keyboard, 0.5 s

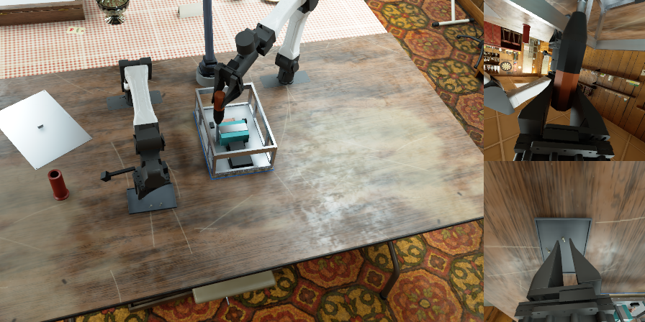R -205 1280 873, 0 100 1, -43 -1 90, 18. L 26 1106 1121, -54 34 -77, 82 0 -58, 34. Camera 2071, 7 78 63, 100 -9 0

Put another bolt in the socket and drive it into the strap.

R> d9 f2 w2 k1 q2 j1 L> x10
